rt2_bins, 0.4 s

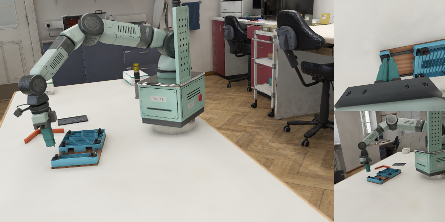R 238 518 851, -10 -7 -99, 53 -85 0, 6. Camera -783 1411 1347, 48 -83 -30, -87 -48 -6

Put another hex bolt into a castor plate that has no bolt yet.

0 113 141 125 121 139 134 255
